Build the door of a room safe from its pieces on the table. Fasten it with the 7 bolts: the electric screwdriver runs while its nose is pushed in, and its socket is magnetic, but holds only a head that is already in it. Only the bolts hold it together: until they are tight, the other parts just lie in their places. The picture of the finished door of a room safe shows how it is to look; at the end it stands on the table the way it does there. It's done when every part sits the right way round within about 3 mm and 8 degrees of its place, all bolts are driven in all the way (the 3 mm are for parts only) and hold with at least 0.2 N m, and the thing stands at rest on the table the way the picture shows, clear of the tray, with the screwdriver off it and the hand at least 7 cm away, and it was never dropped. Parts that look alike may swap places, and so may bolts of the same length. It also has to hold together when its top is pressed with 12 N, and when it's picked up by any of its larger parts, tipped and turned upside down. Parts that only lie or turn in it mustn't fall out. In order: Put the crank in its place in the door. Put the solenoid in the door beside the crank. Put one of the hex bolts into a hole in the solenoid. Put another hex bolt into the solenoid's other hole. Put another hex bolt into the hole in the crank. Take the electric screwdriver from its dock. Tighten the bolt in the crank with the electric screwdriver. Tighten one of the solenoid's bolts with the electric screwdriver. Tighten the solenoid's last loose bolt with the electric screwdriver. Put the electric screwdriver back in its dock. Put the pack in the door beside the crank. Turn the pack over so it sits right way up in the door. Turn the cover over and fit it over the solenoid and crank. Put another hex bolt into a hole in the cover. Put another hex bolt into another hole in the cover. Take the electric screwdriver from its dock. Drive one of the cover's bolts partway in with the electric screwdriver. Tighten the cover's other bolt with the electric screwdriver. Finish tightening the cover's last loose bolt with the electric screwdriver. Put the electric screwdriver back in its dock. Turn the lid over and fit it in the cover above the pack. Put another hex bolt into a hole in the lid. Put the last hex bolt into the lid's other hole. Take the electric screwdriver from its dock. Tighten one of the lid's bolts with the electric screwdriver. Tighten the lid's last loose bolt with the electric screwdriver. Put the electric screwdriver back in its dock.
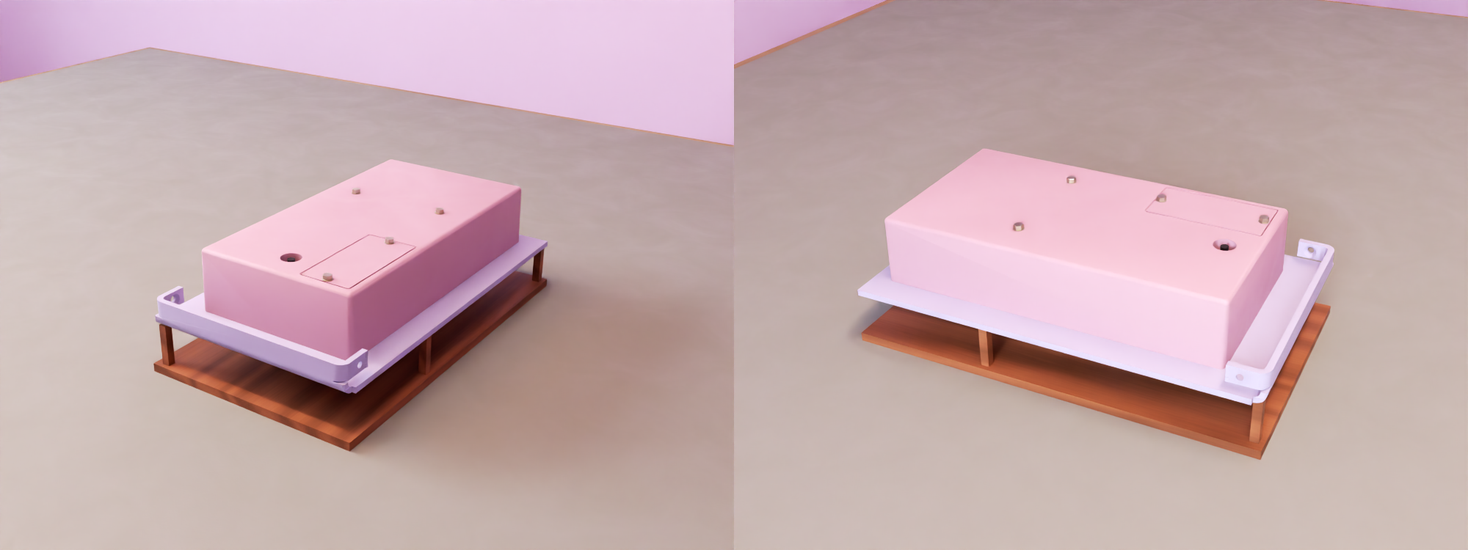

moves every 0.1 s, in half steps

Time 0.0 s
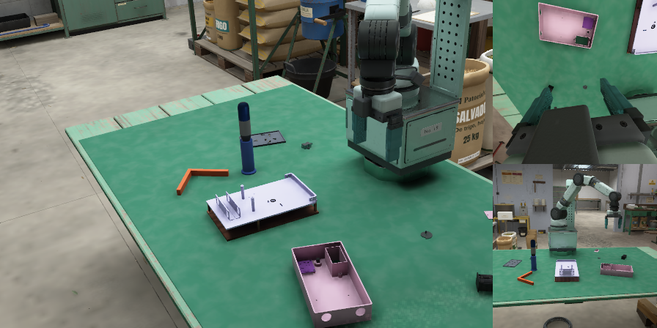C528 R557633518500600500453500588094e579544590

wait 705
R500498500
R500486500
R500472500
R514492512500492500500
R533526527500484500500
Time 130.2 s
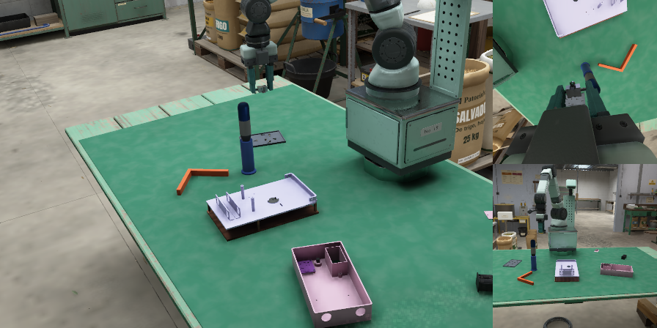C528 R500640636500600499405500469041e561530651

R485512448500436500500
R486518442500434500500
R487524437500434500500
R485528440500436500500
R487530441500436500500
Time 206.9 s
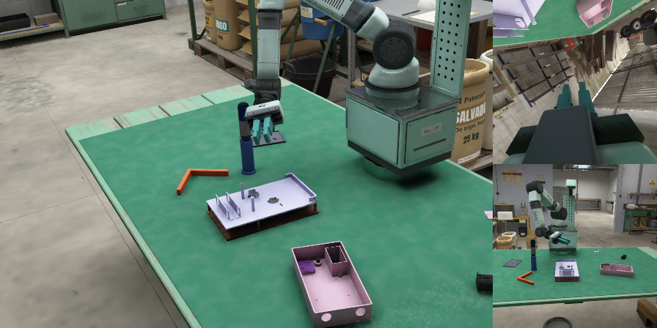C528 R499653583493525403596475486017e521564662

R550504495543462470500
R542508507547468469500
R533510514552472472500
R520510521555478478500
R507510525560482481500
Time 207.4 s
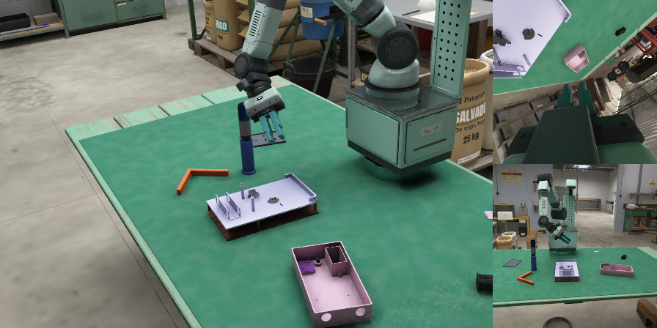C528 R508655587526563427590456494017e532549645

R491510528561488489500
R475510529563492499500
R458514528563498509500
R443520522562504517500
R429528513557508524500
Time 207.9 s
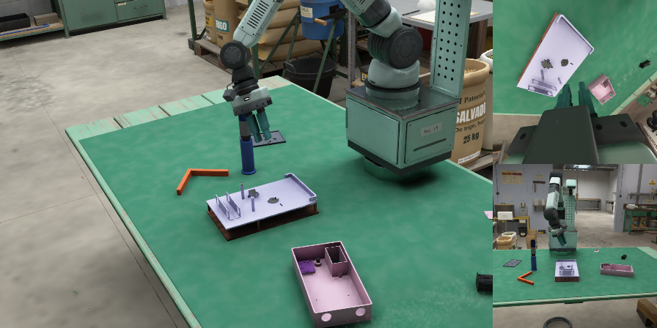C528 R498659593522594473592470473017e539545626

R425538503548510530500
R433556498538510530500
R444576496529508527500
R465584496517504517500
R485582497510502508500
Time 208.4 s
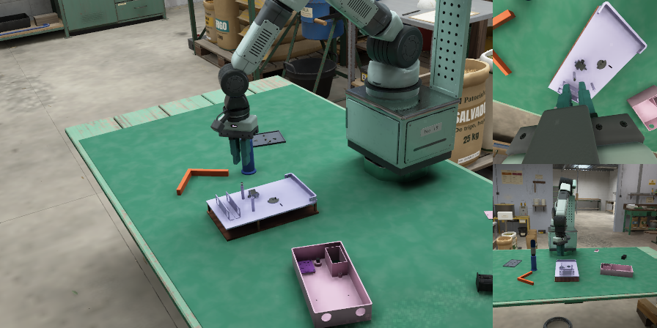C528 R483676593501600499593499463017e537556607

R496568499
R502558500
R502542502
R502528502
R500518500
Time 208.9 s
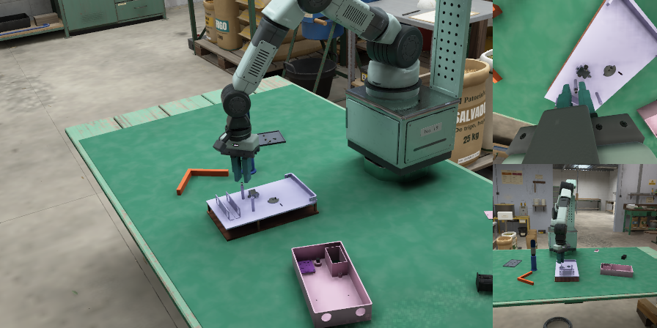C528 R483688593500600500593500462017e532564603

hold
hold
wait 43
R502502502500500502500
R502502502498500502500
hold
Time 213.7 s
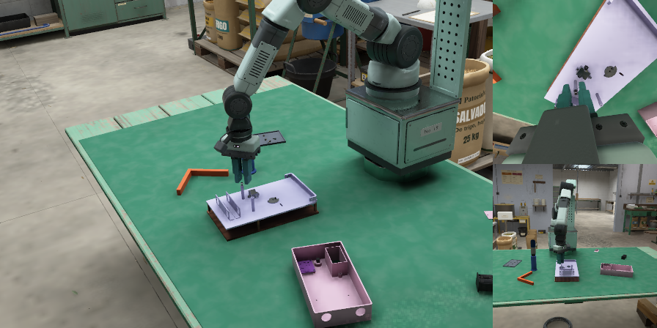C528 R483688593499600499593501462017e532564603

hold
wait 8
R500502500500500500483
hold
hold
hold
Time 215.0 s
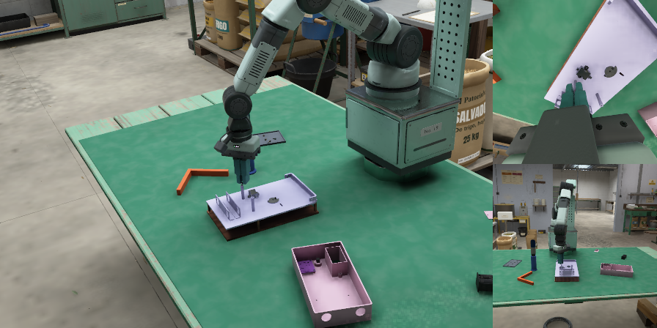C528 R483688593499600499593501462006e532564603

hold
hold
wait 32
R500496500
R500480500
R500462500
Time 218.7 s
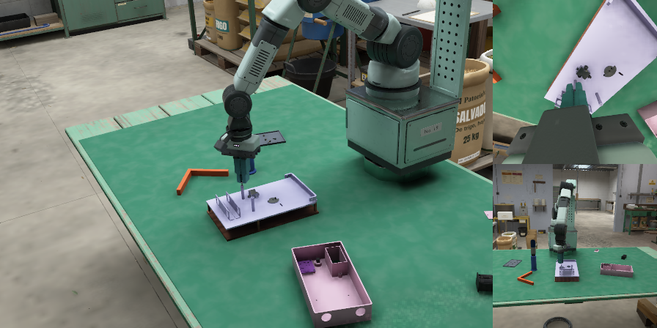C528 R484687593499600499593500462005e533563604

R500444500
R505438503
R516454507
R524486512502500498500
R518530511
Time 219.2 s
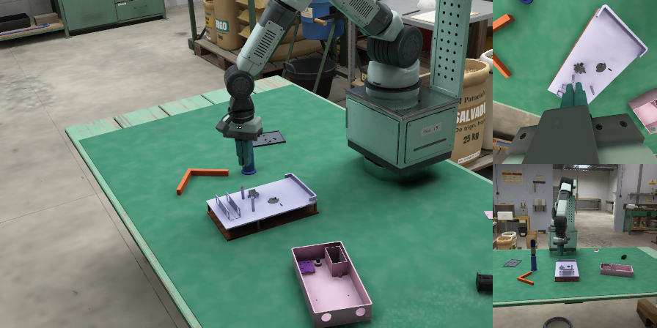C528 R486675594499600499593500462005e539555606

R507564505
R502570502
R502562498
R502552500
R500540500
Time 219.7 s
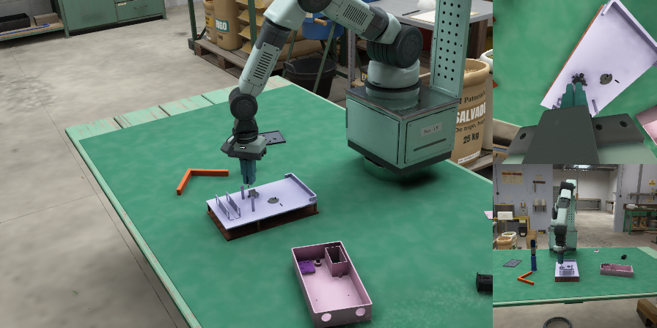C528 R488691595500600500593500462005e532565603

R500528500
R500520500
hold
hold
hold
